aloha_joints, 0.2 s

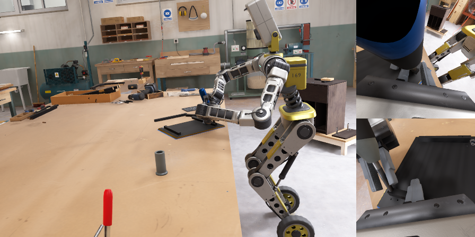R joints 72 18 -101 101 -148 30 47, 435 131 23, 36 73 -58, 90 -44 0, 0. L joints 25 45 -25 93 -66 88 -86, 384 162 55, -22 -87 -44, -95 29 -9, 27. Torso joints 313. Base. Camera 317 1846 521, 15 -95 -26, -99 -13 -8
[0.433, 0.792, -0.445, 1.625, -1.153, 1.537, -1.504, 0.24, 1.259, 0.321, -1.766, 1.755, -2.578, 0.529, 0.820, 0.00, 0.313, 0.000, 0.000, 0.000]

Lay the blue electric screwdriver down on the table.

[0.629, 0.699, -0.578, 1.450, -1.172, 1.778, -1.643, 0.24, 1.247, 0.305, -1.794, 1.721, -2.564, 0.536, 0.813, 0.00, 0.312, 0.000, 0.000, 0.000]
